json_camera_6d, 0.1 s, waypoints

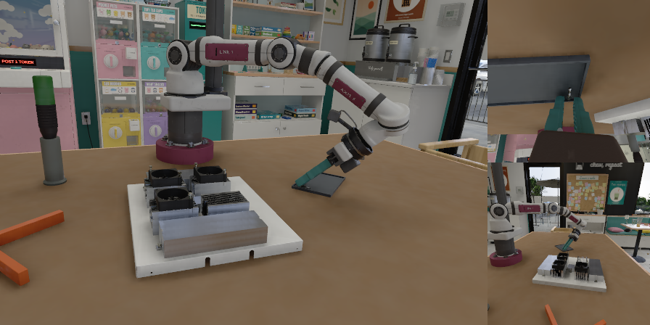R 142 43 813, -69 55 48, -51 10 -85, 12. Camera 298, 5 -95 -30
{"arm": {"position": [0.142, 0.043, 0.813], "rotation": [0.514, 0.831, -0.211, -0.512, 0.100, -0.853], "gripper": 0.012}}

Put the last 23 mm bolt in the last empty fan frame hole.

{"arm": {"position": [0.142, 0.043, 0.812], "rotation": [0.515, 0.831, -0.211, -0.512, 0.100, -0.853], "gripper": 0.000}}
